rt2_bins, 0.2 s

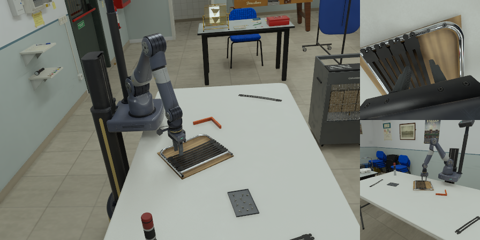R 291 -265 47, 0 0 -100, -58 82 0, 44. Base. Camera 518 -1635 986, -13 87 -48, 99 9 -10

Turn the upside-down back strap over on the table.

0 143 151 134 131 134 119 152 128 128 128
